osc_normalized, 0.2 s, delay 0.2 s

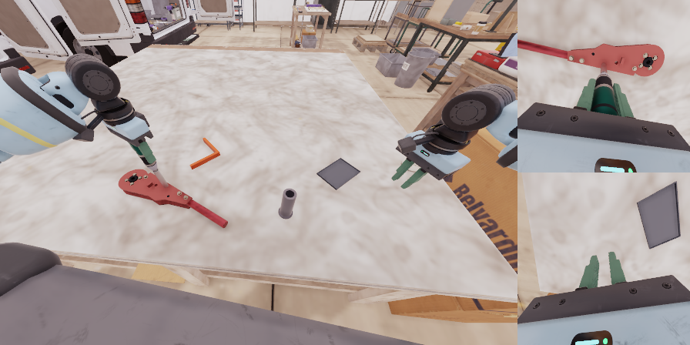R 553 -319 153, 0 1 -100, 85 53 0, 19. L 497 391 178, 0 0 -100, 36 93 0, 30. Base. Head 10 49. Camera 200 13 519, 65 11 -76, 17 -98 0

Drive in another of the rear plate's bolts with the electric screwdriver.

[0.000, 0.000, 0.000, 0.000, 0.000, 0.000, 0.65, 0.000, 0.000, -0.007, 0.000, 0.000, 0.000, 1.00, 0.000, 0.000, 0.000, 0.000, 0.000]
